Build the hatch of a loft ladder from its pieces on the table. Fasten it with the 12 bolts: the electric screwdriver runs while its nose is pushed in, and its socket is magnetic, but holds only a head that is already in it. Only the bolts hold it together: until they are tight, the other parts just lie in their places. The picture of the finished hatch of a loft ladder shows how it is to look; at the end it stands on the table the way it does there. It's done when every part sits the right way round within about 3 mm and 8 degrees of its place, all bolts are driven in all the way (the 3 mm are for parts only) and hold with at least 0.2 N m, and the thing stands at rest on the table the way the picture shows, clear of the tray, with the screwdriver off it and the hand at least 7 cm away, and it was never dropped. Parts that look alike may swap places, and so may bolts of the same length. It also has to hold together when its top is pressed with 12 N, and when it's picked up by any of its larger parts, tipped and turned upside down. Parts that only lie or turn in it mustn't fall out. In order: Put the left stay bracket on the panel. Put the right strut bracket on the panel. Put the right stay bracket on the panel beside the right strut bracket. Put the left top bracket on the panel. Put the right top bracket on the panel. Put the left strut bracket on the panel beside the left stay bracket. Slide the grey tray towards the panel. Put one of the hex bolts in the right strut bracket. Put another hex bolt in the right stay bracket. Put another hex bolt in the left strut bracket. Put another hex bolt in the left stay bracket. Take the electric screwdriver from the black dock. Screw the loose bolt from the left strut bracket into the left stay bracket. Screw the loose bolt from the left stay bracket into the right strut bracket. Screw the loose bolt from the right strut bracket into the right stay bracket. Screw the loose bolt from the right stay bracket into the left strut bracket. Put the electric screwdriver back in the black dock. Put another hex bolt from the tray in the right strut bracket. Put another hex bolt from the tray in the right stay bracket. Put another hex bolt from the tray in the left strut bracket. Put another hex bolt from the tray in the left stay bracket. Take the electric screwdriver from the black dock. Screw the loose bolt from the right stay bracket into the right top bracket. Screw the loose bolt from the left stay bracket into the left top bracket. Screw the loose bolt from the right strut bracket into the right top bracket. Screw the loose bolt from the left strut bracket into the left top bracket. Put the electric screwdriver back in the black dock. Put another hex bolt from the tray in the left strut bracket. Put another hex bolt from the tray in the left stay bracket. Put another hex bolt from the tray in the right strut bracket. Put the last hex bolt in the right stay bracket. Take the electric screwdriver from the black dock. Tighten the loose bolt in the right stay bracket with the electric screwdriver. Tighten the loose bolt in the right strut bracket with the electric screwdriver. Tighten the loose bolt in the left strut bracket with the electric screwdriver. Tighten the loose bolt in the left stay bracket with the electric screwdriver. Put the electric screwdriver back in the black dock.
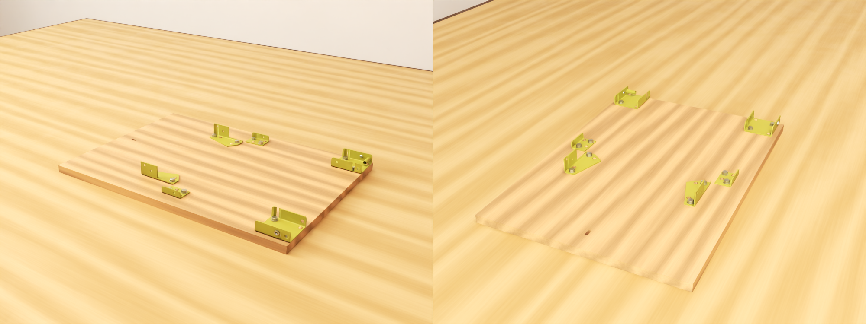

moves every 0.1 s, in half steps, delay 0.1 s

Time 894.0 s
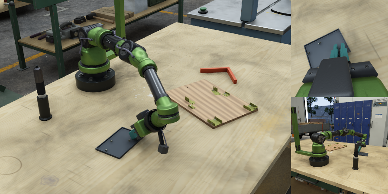C529 R484682517454569555577500564011e484625557

hold
R500502500500500500489
hold
hold
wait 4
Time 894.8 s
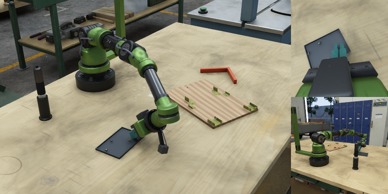C529 R484682517454569555577500564006e484625557

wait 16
R501500501
R501498501
R501490501500498500500
R504480504499494499500
R514472508497484497500
R526466513494472495500
